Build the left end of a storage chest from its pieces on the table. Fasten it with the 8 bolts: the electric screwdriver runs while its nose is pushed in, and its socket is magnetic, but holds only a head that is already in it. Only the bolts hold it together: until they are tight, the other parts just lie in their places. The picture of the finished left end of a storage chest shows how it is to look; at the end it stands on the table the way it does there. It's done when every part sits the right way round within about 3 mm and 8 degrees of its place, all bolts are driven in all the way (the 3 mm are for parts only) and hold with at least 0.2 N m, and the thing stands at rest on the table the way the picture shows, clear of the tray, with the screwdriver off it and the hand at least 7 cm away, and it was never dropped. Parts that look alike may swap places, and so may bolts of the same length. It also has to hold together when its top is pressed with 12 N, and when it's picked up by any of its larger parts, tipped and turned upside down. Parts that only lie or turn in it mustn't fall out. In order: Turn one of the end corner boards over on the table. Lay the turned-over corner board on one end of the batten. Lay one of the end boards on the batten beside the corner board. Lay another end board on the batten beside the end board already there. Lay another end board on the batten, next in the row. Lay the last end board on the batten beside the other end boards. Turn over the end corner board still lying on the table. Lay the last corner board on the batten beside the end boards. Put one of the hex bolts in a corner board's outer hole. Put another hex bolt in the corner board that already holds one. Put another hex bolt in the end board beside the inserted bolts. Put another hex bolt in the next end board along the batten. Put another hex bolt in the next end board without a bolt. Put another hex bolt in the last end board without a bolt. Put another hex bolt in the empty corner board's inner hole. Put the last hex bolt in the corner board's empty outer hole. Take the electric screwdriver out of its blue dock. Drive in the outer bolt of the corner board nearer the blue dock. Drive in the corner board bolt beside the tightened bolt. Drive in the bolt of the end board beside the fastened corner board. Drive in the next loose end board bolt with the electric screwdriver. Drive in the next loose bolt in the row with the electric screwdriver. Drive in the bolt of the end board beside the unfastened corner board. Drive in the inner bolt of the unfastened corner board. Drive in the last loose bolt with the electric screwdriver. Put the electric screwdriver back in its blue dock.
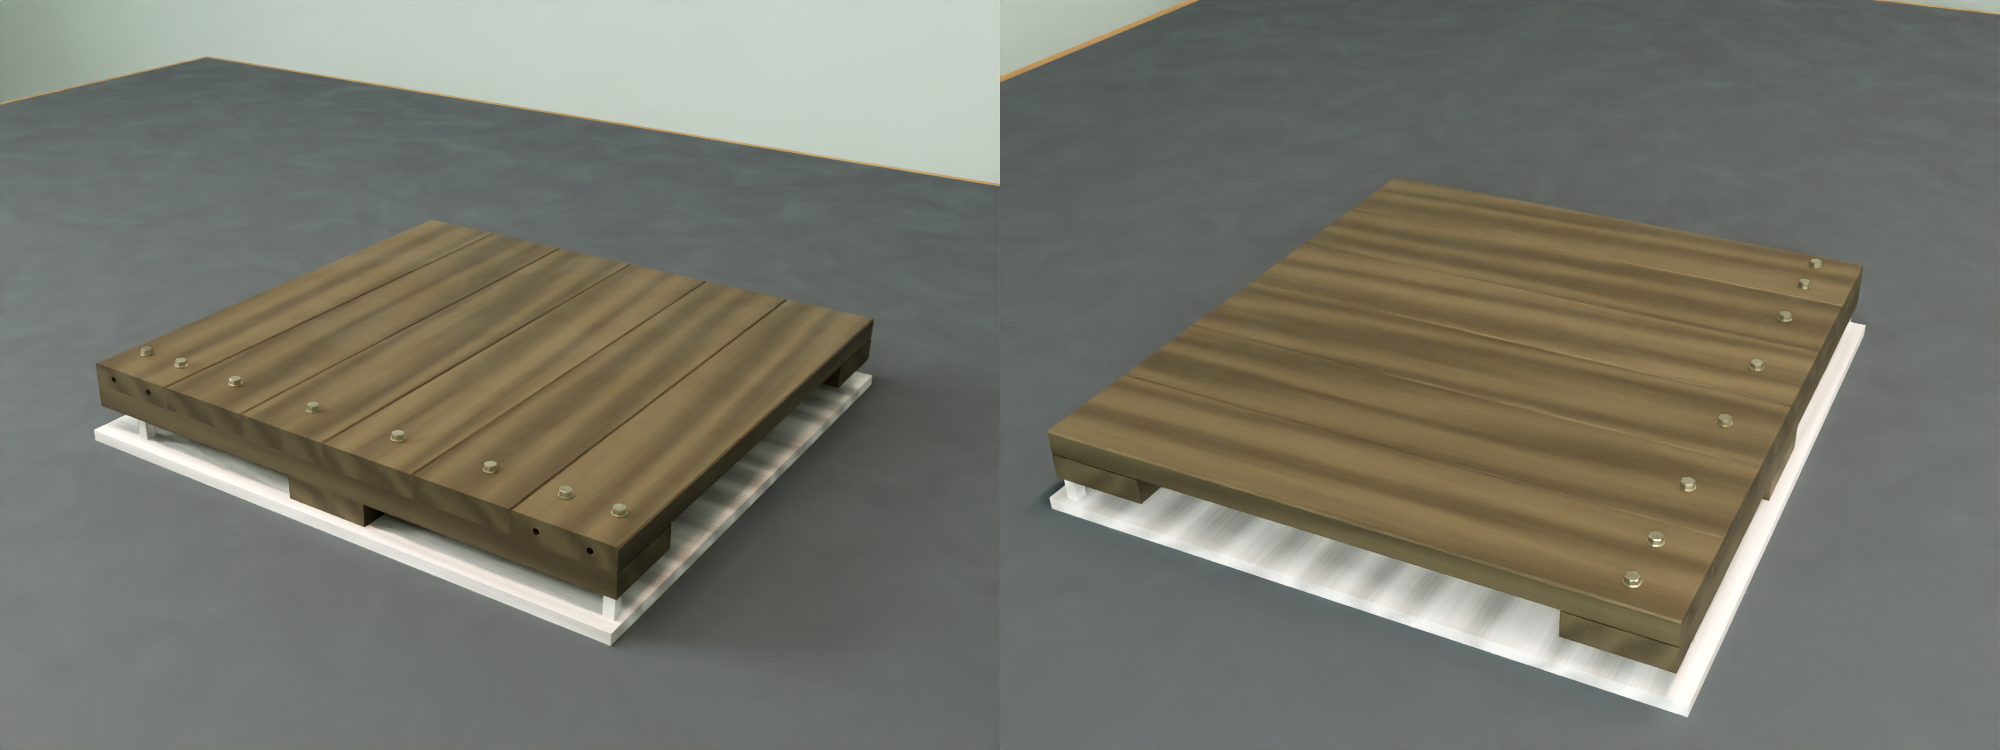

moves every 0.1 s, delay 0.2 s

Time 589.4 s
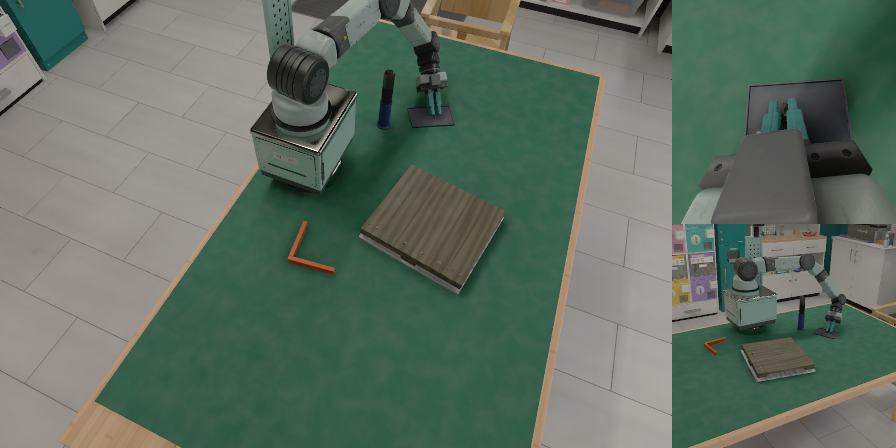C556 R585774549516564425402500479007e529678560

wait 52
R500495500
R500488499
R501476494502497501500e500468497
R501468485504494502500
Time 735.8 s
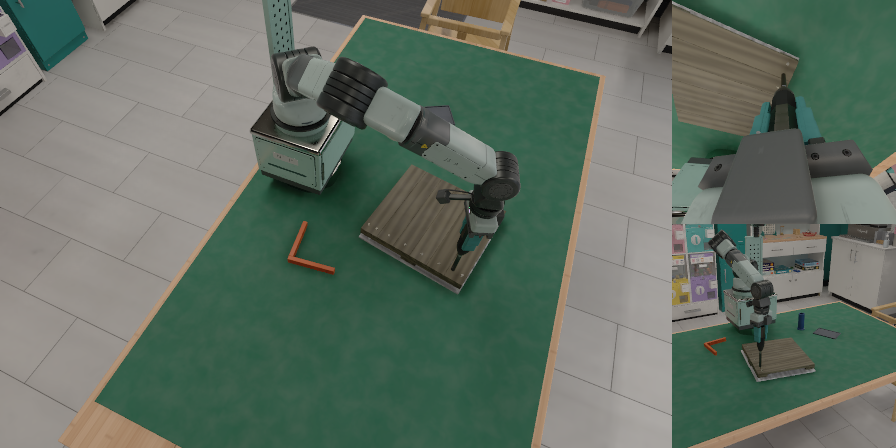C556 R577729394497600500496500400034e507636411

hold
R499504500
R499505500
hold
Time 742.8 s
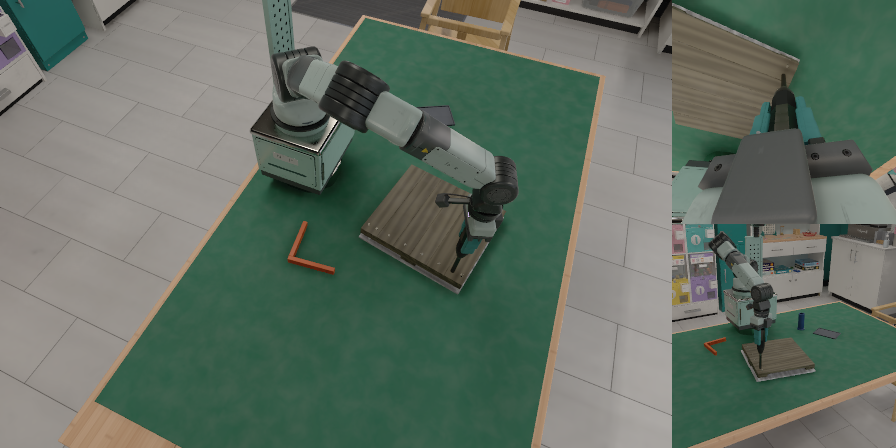C556 R577732394497600500496500400034e508637411

hold
R500499498502500500500
R500499499
hold
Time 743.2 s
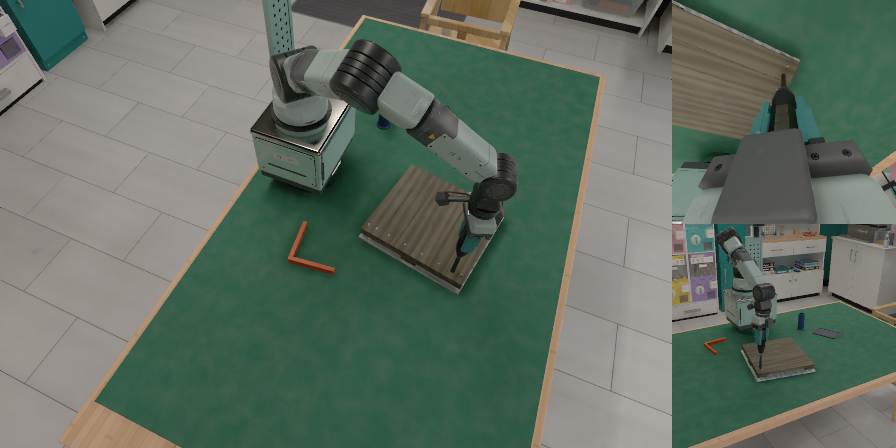C556 R577733395496600498498498400034e513631417

hold
hold
hold
hold
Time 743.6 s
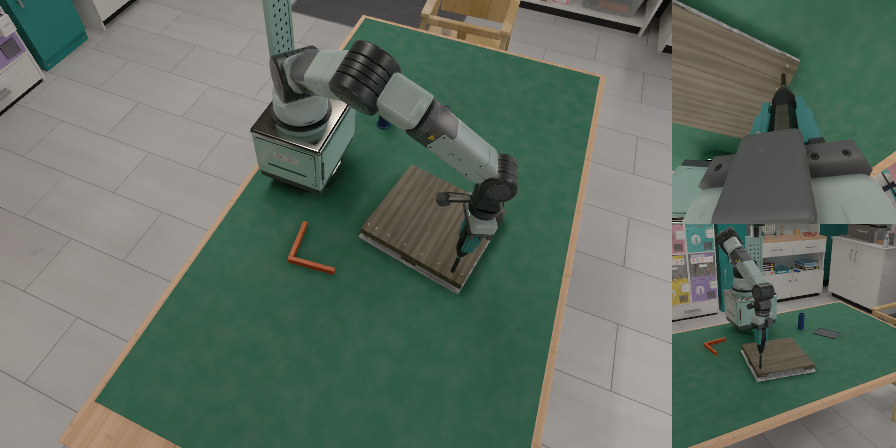C556 R577732394496600499498499400034e513632417

hold
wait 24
R500498500
R500495500
R500491500
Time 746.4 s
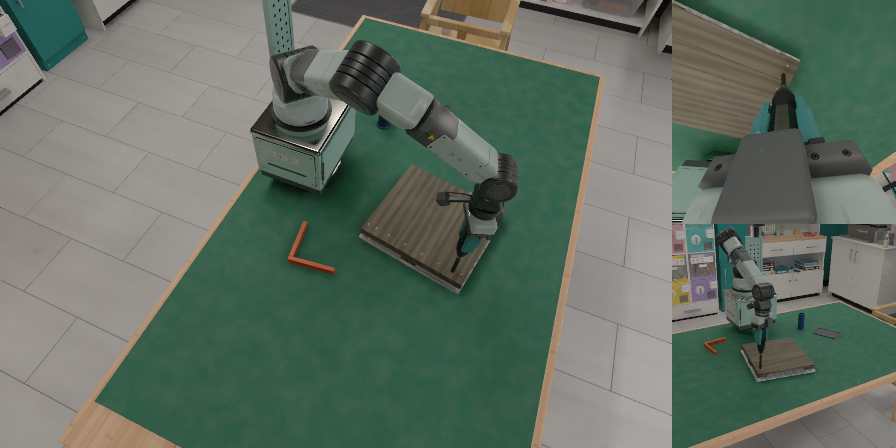C556 R577732394496600499498499400034e512631417

R501485500
R507487496
R514493491
R514499491
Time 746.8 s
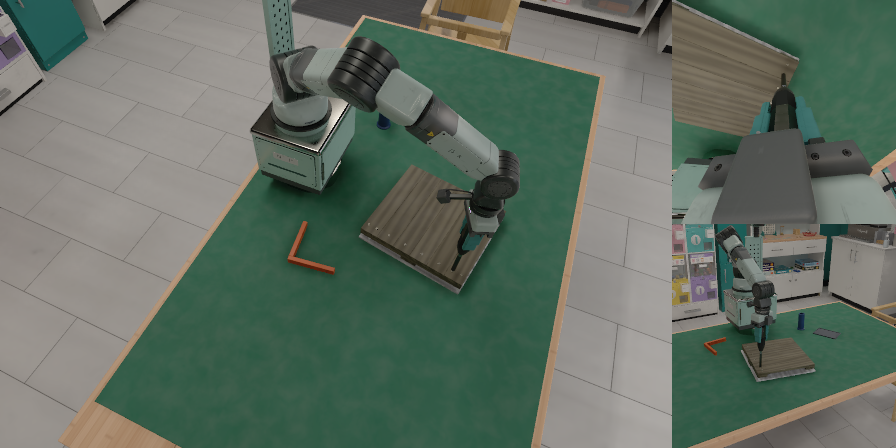C556 R577728394496600499498499400034e512630418

R509502493
R503503497
hold
R500501500
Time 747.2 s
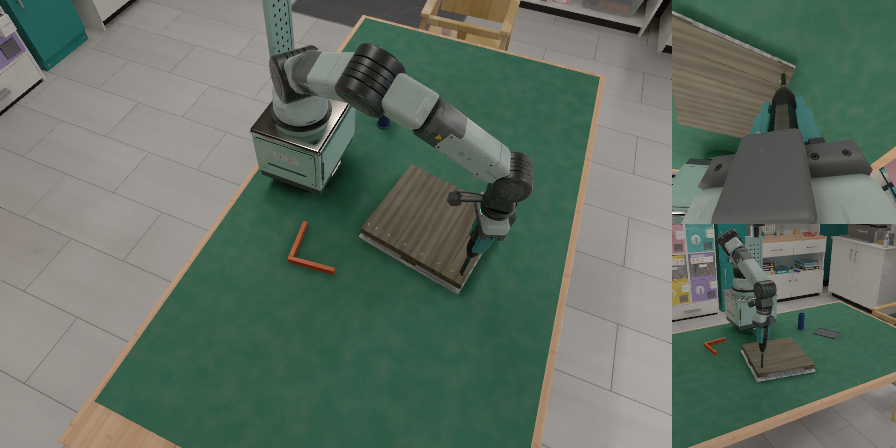C556 R582728391496600499498499400034e516634417

R500501500
R500501500
R500501500
R500501500
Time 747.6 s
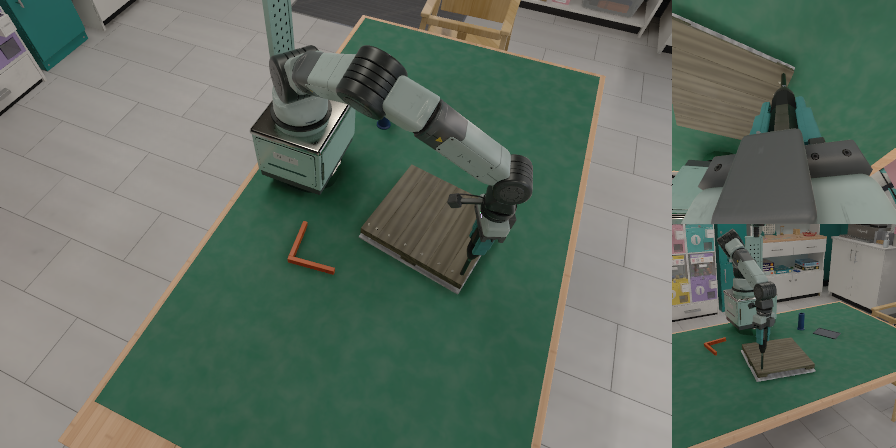C556 R582729391496600499498499400034e516634417

R500501500
hold
hold
hold
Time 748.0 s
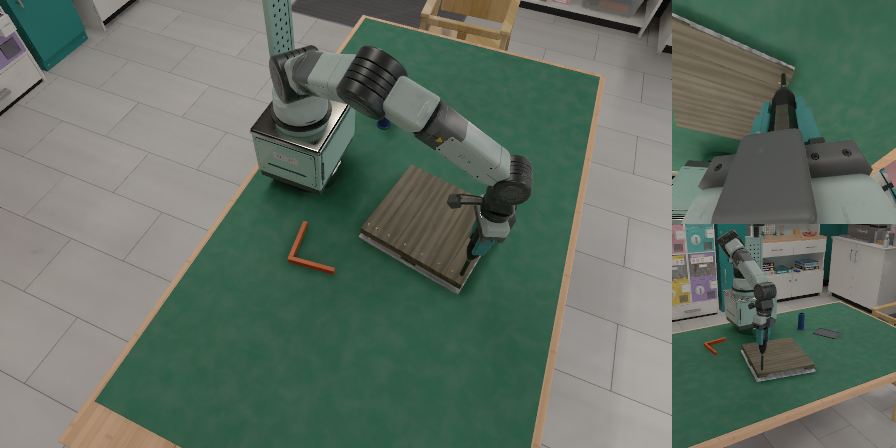C556 R582729391496600499498499400034e516634417

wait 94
R500502500
R500504500
hold
R500503500
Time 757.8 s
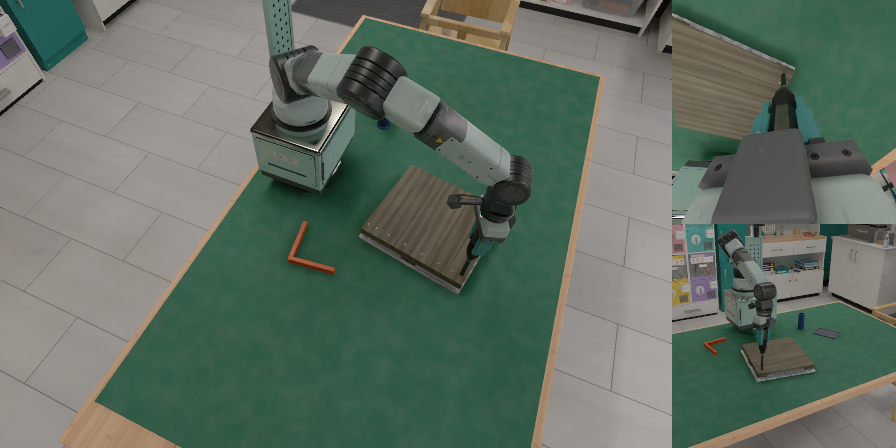C556 R582730391496600499498499400034e516634416

R500504500
hold
R498504500
R498504500
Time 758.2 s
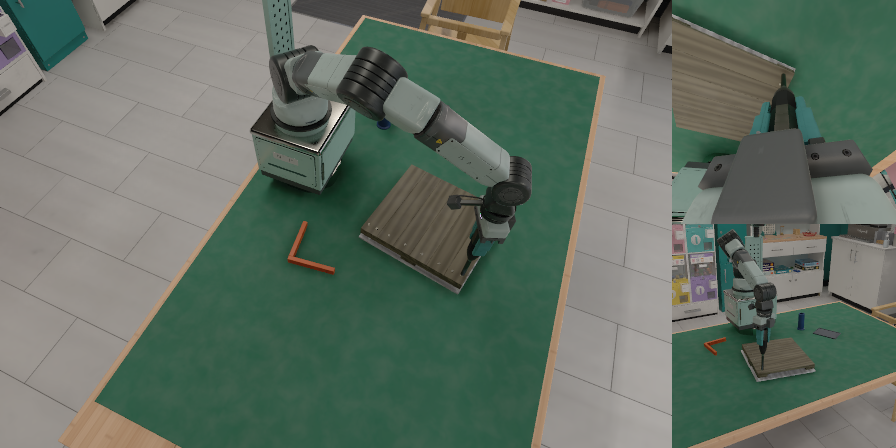C556 R582730391497600498498498400034e516634416

R499505500
hold
R498505500
hold
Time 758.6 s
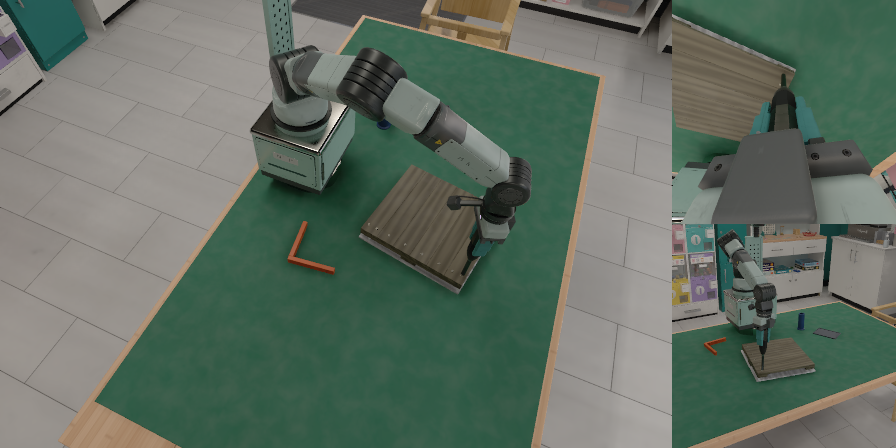C556 R582730391497600499498499400034e516635416

hold
R499504500
hold
hold
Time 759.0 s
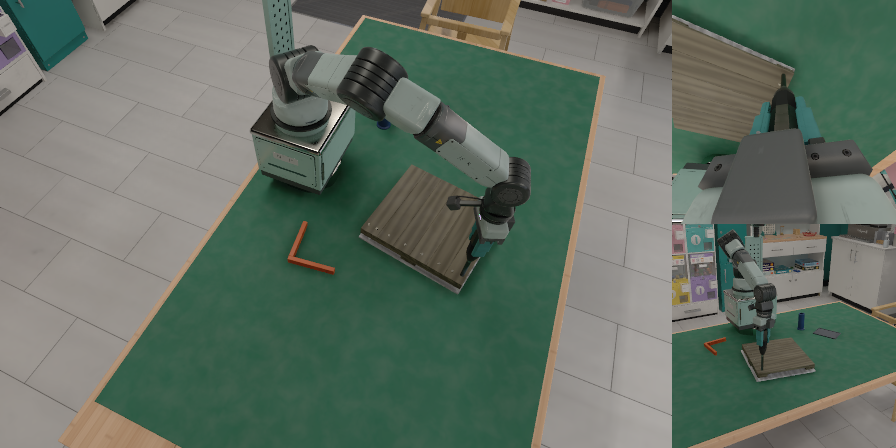C556 R582731391497600499498498400034e516635416

R499505500
hold
hold
hold
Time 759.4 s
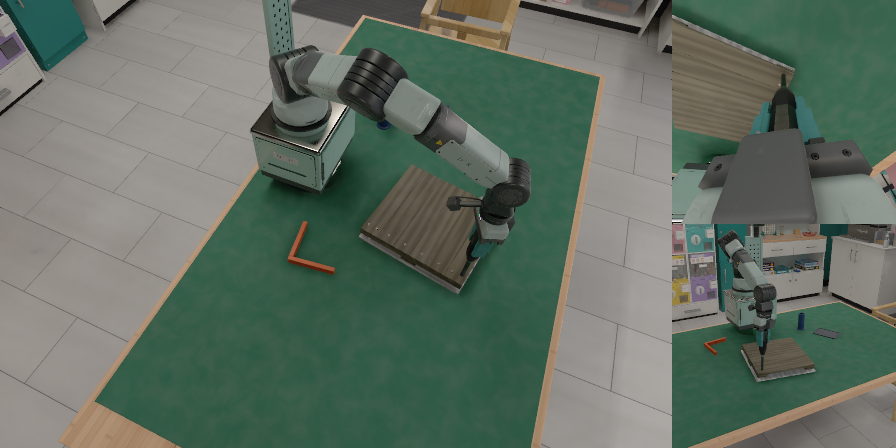C556 R582731391497600499498499400034e516635416

R499505501
hold
hold
R499505500
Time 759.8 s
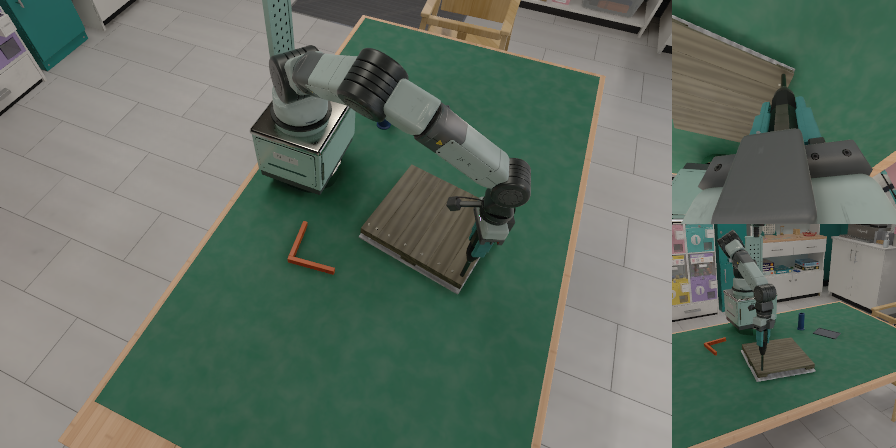C556 R582731391496600498498498400034e516635416

hold
hold
hold
R499506501
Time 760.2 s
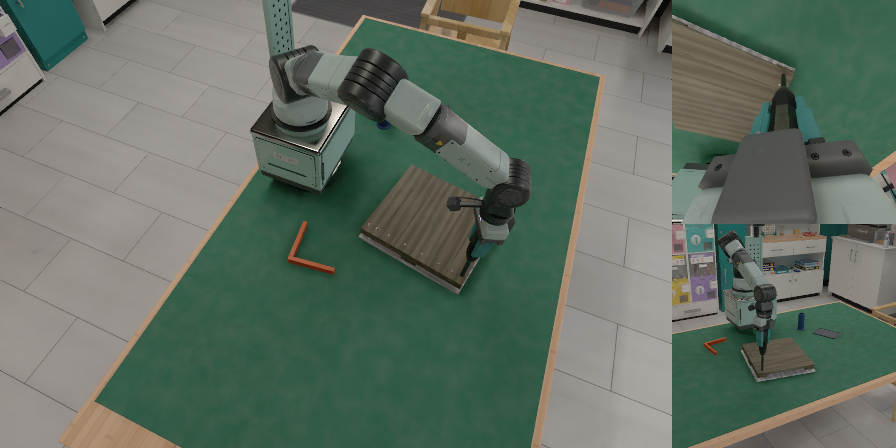C556 R582731391496600499498499400034e516635416

hold
R499505501
hold
hold
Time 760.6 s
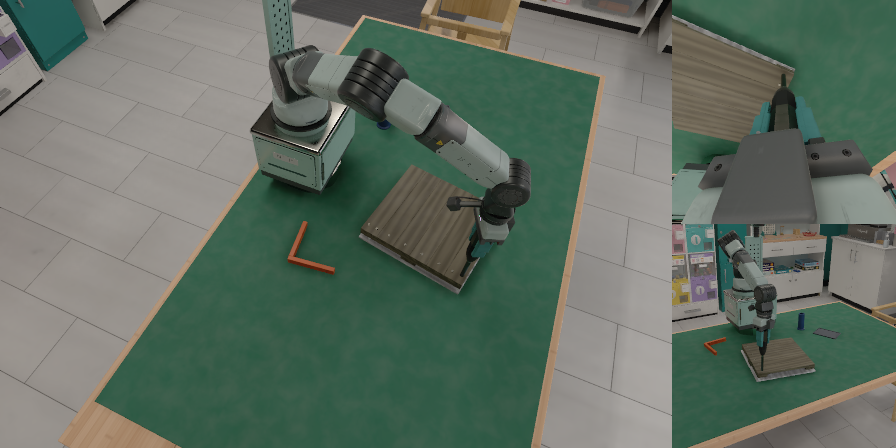C556 R582732391496600498498498400034e516635416

R499505500
hold
hold
hold
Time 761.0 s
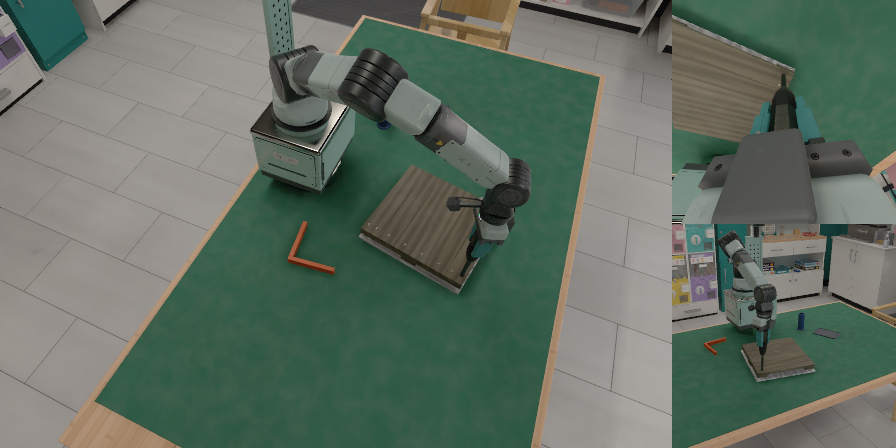C556 R582732391496600499498499400034e516635416

R499506501
hold
R499505500
hold
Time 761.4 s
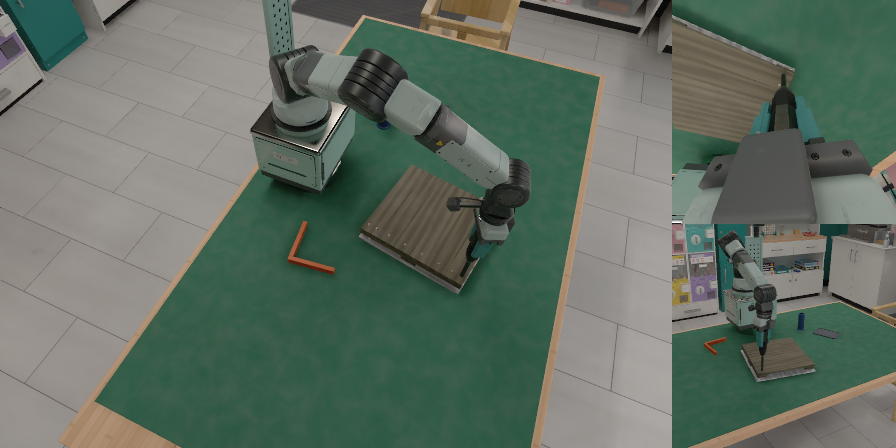C556 R582732391496600498498498400034e516635416

hold
R499505501
hold
hold
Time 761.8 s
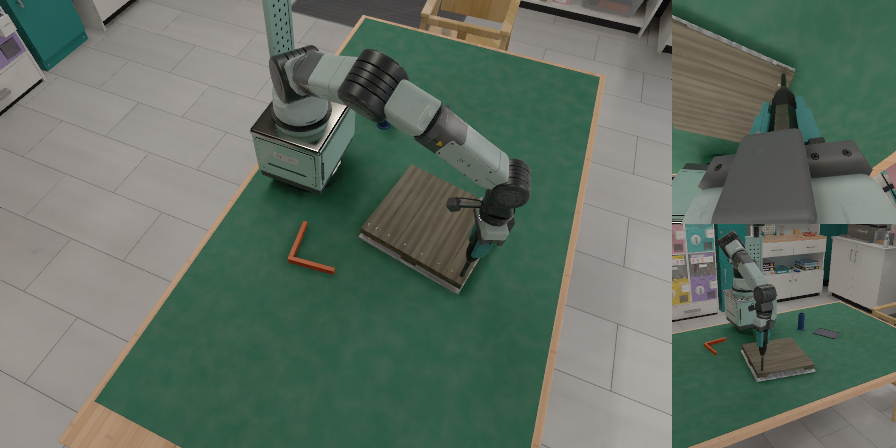C556 R582732391496600499498499400034e516635416

R499505500
hold
hold
R499506501
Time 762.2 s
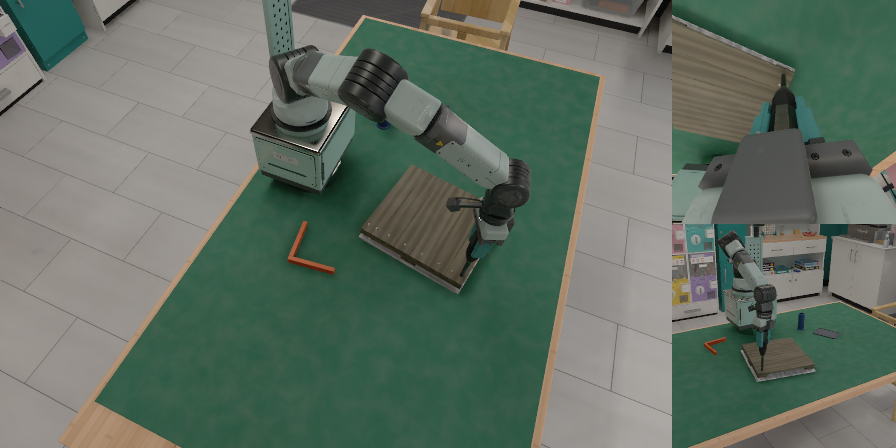C556 R582732391496600499498499400034e516635416

hold
R499505501
hold
hold
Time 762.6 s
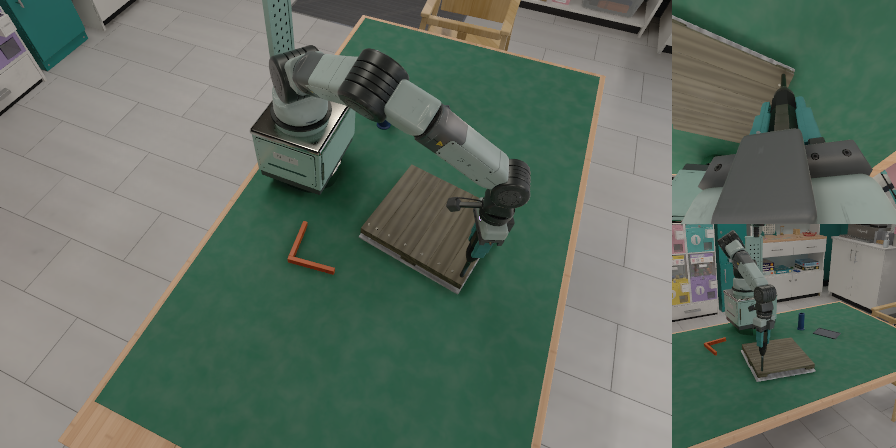C556 R582732391496600498498498400034e516635416

R499505500
hold
R499506500
hold
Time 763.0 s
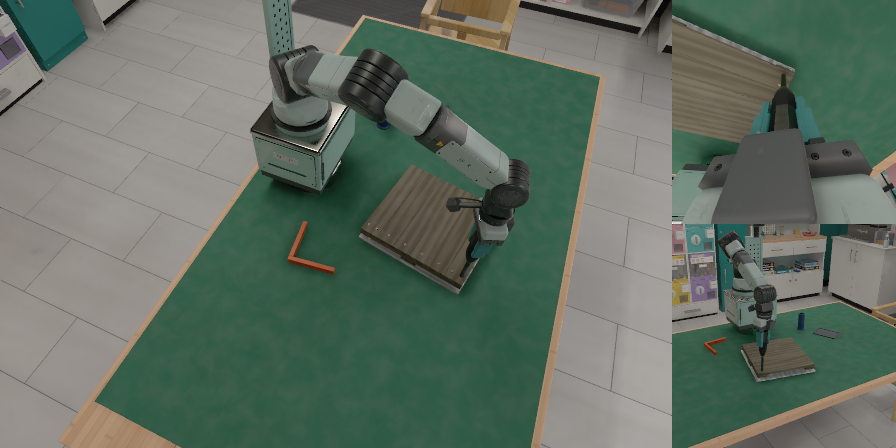C556 R582732391496600499498499400034e516635416

R499505501
hold
hold
R499505500
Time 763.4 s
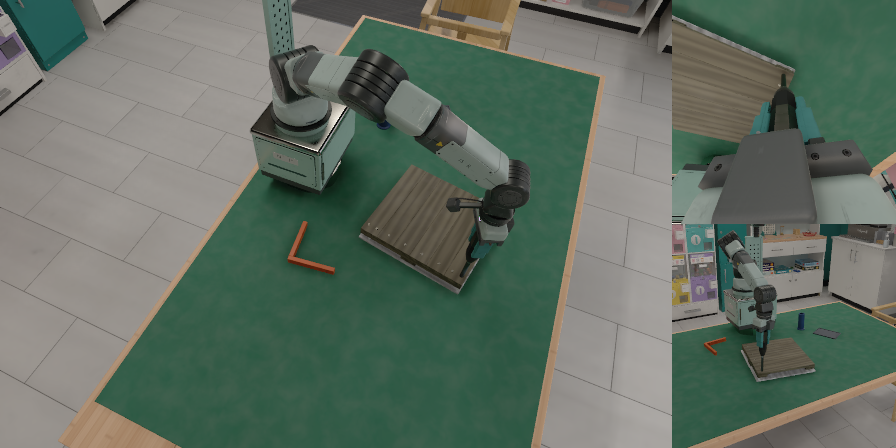C556 R582732391496600498498498400034e516635416

hold
R499506500
hold
R499505501
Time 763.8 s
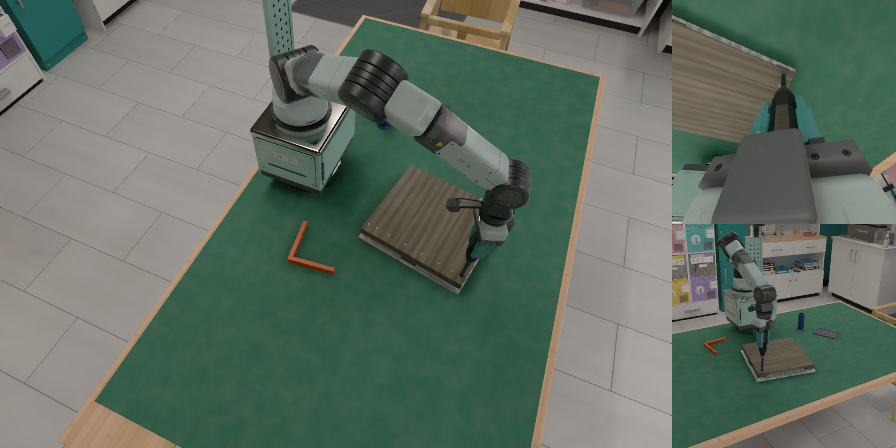C556 R582732391496600499498499400034e516636416

hold
hold
R499505500
hold
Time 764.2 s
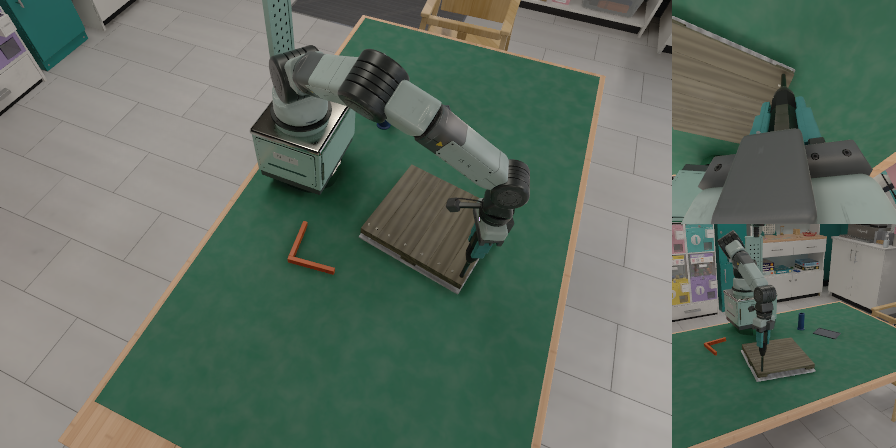C556 R582733391496600498498498400034e517635416

hold
hold
hold
hold
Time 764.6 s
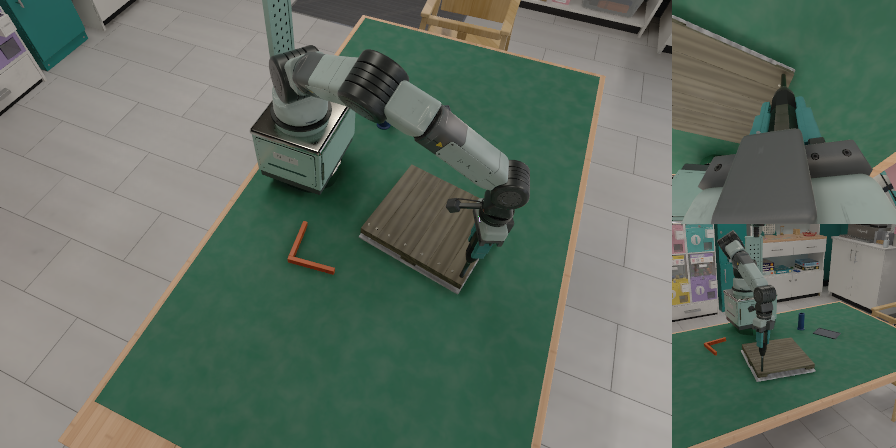C556 R582733391496600499498499400034e516636416

Re548476555
hold
hold
R500505500501501501500
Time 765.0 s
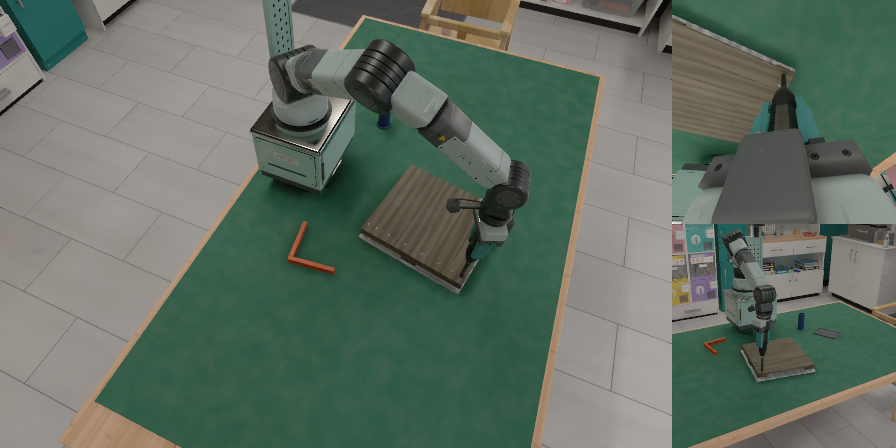C556 R582733391497600498499498400034e525629426

hold
hold
hold
hold
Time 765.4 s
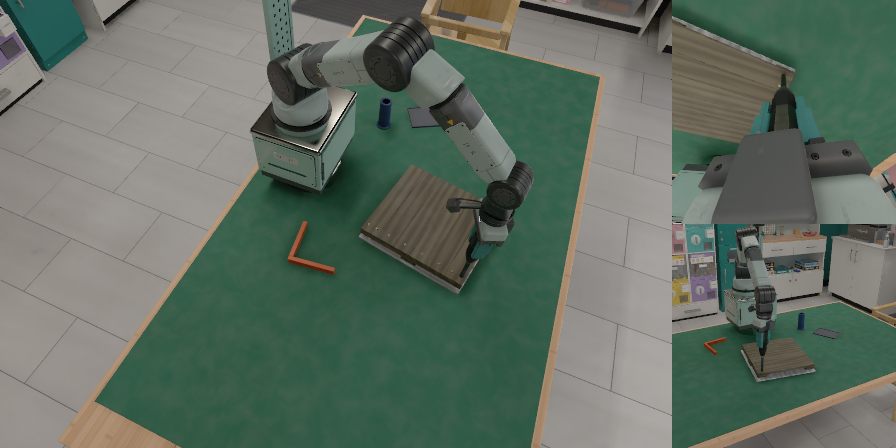C556 R582733391496600499498499400034e528629430

hold
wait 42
R499500501
R500494501
R500481502
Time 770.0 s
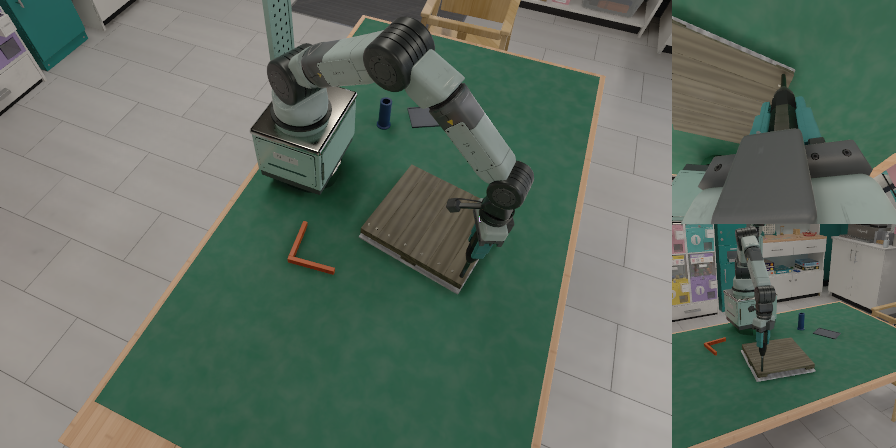C556 R582732391497600499498499400034e528629430

R499468505
R496461514500496500500
R492465526500492500500
R488478538500489500500
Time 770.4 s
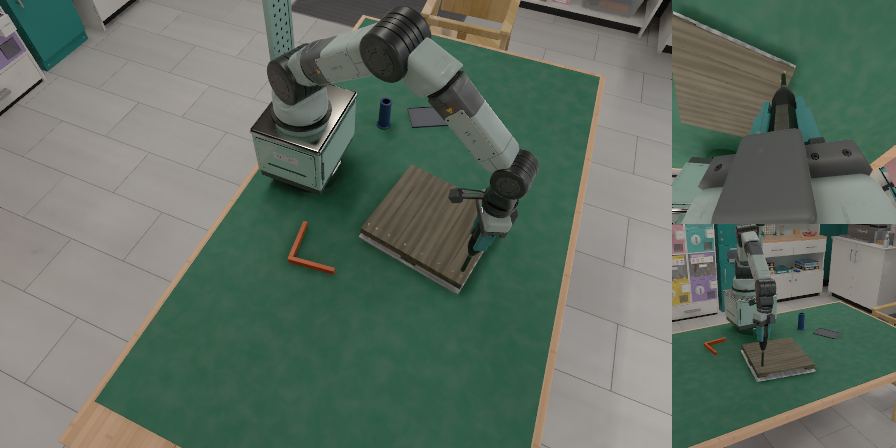C556 R581721394496600499500499400034e525622434

R487488546500488500500
R486494548501487500500
R487495548501486500500
R487497547500487500500
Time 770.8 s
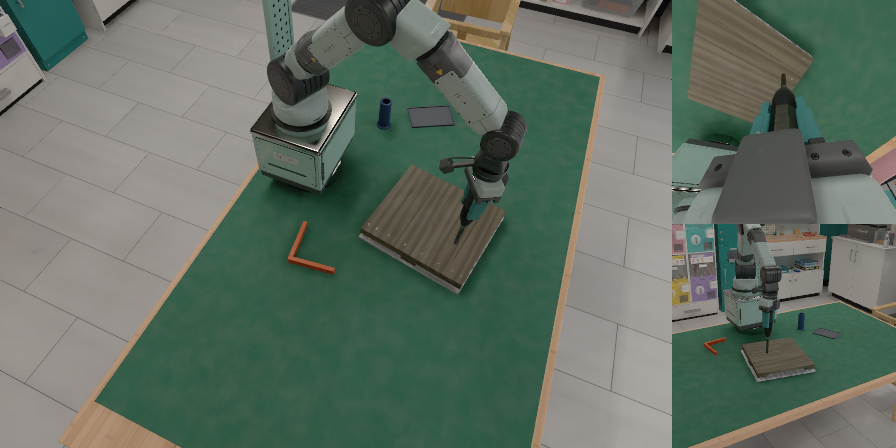C556 R575715414497600498520499402034e518611444

R488497549500487500500
R487496548501487500500
R486495548501487500500
R486496549500487500500
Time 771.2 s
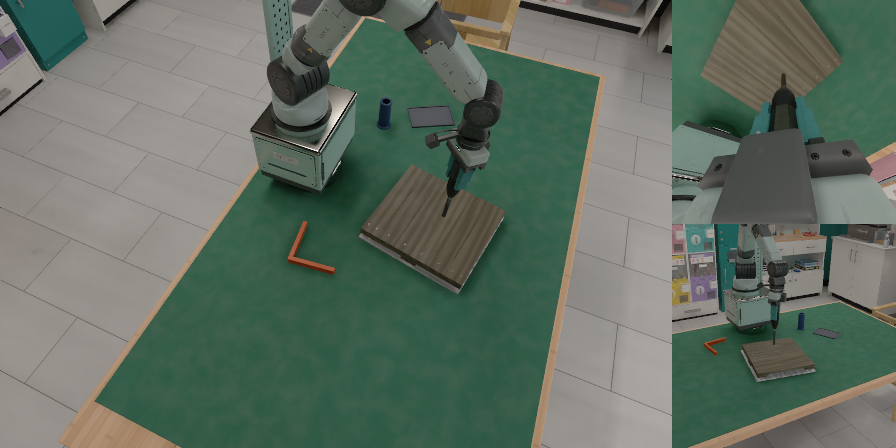C556 R570714435498600498538499408034e513603454

R487497550500486500500
R487496547501486501500
R487495546501487501500
R487496547501487500500
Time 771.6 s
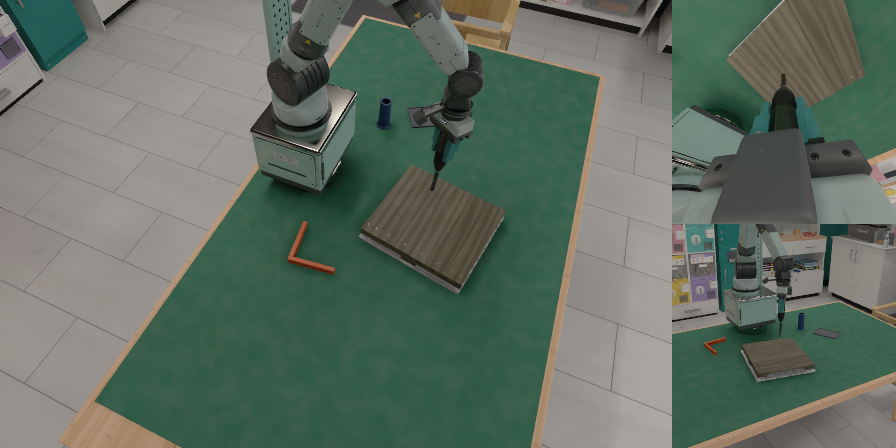C556 R564713453498600497554499416034e507598464

R487497548501486500500
R488497547500487500500
R488497547500487500500
R488495547501487500500
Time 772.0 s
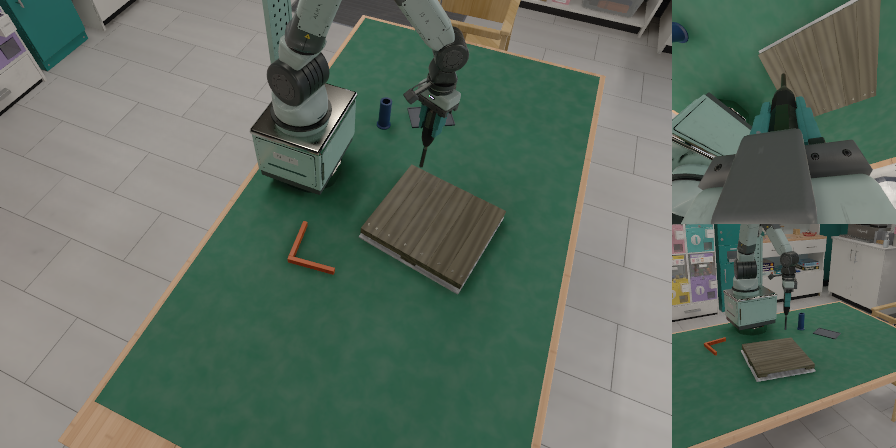C556 R559712473498600498570499428034e503595472

R488494548501487500500
R487494548501487500500
R487495549500486500500
R488497547500487500500
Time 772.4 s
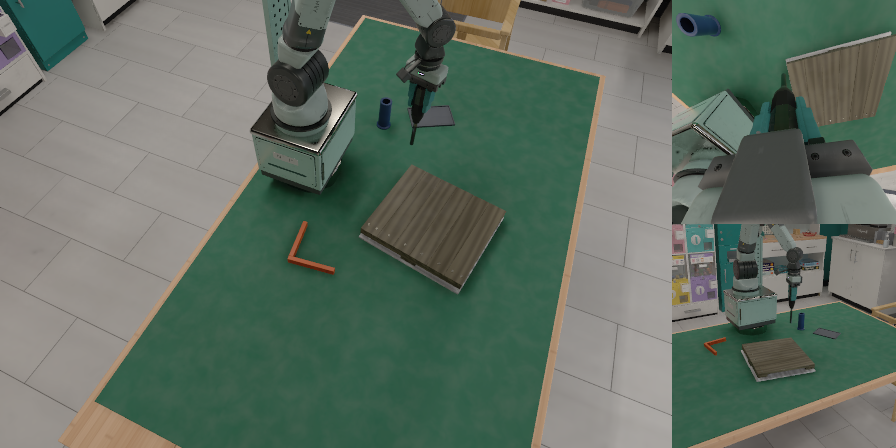C556 R553710493499600498582499443034e499593479

R487497548501487500500
R487497547501487500500
R486496549501487500500
R486495548501487500500
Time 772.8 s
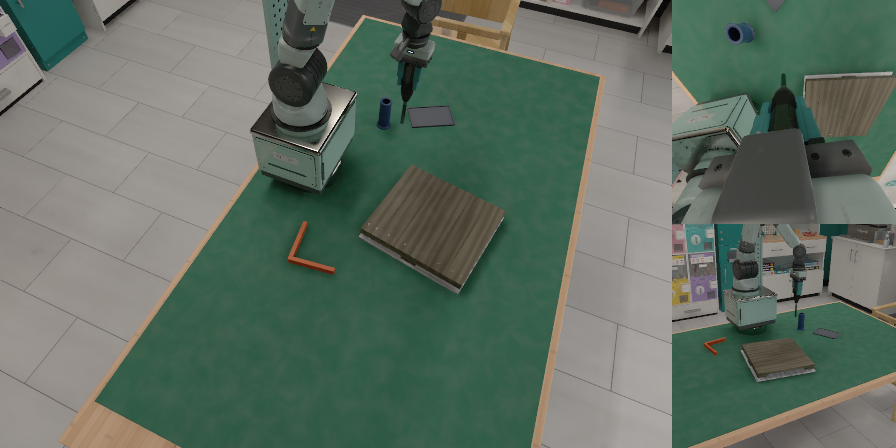C556 R548709514500600498592499461034e499593484

R486495549501486500500
R487498544500488501500
R489502539500490501500
R493507526501493500500
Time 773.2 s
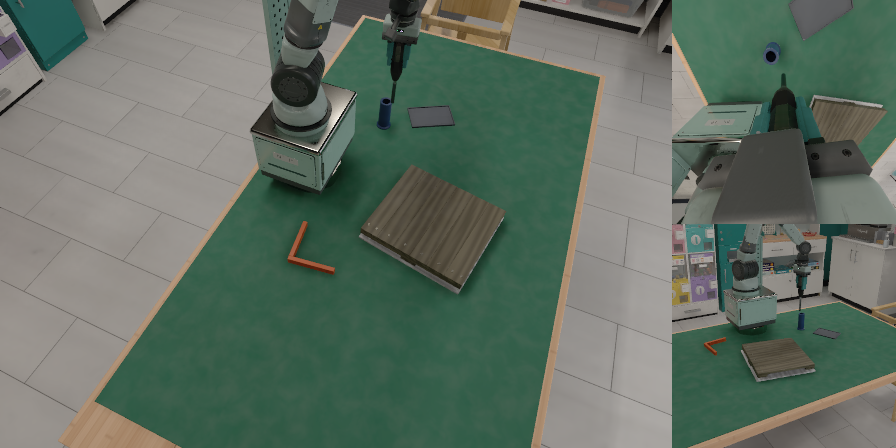C556 R542708534500600498598500479034e503594489

R497510511
R499507503501499500500
hold
hold
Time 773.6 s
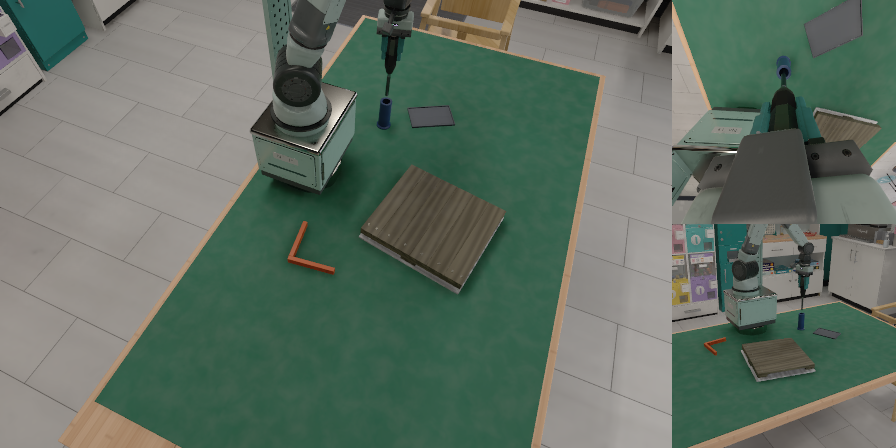C556 R540712541500600499599500485034e509596491

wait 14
R500502500
R501507500499500500500
R501513500
R501521500
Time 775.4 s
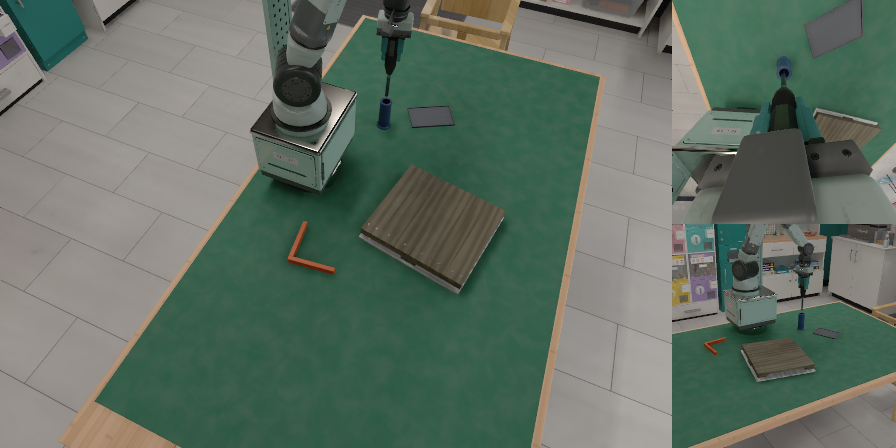C556 R540712541500600499599500485034e511597492

R500526500
R500527500
R500526500
R500526499
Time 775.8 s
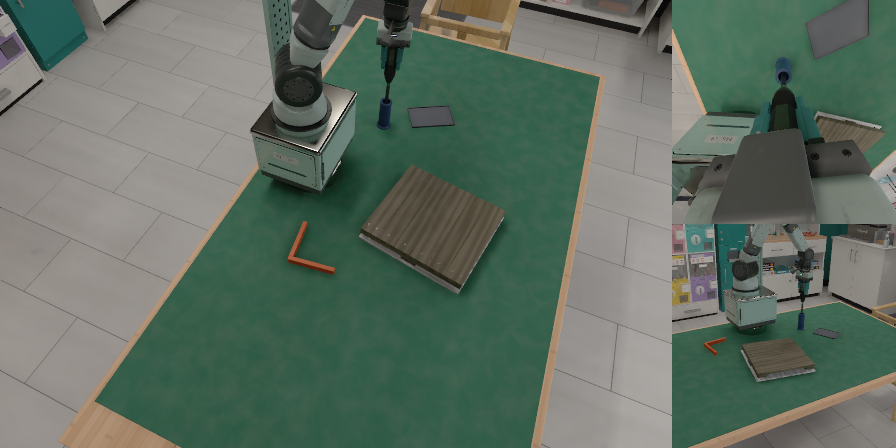C556 R540723541500600498599500485034e519601495

R501524499
R500522500
R500519500
R500515500e511509508
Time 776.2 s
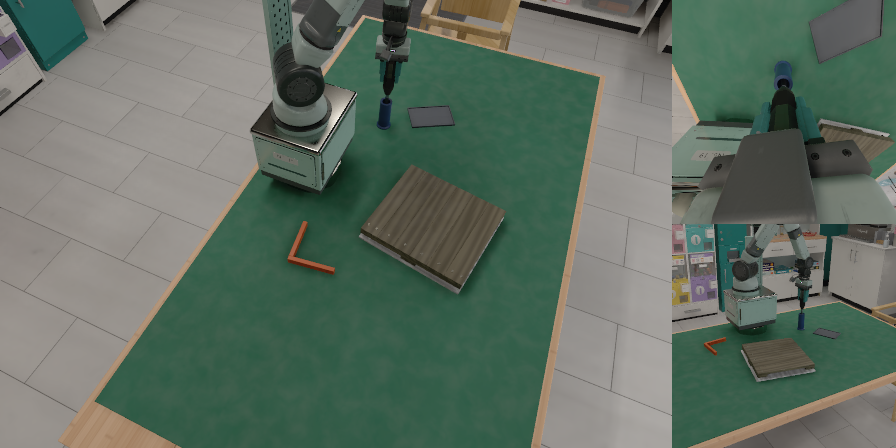C556 R540733540500600498599500485034e526606501

R500511500
R500508501
R500504500
R500501501
